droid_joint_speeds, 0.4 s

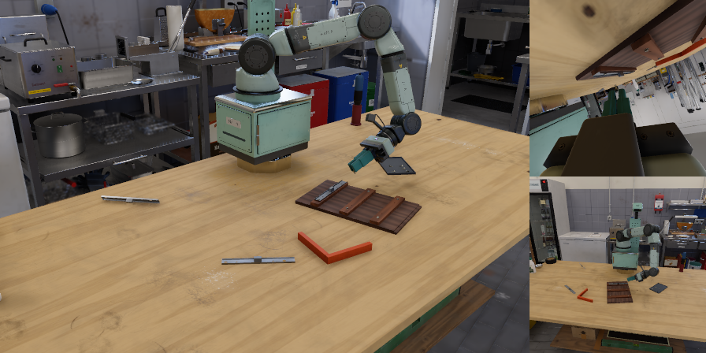R joints -46 69 -11 96 -29 70 -6, 344 65 78, -16 -87 -46, 94 -28 19, 5. Camera 1220 -1065 647, -69 60 -40, 66 75 0

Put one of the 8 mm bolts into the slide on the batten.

[0.12, 0.45, -0.04, -0.29, -0.04, 0.52, -0.30, 0.95]
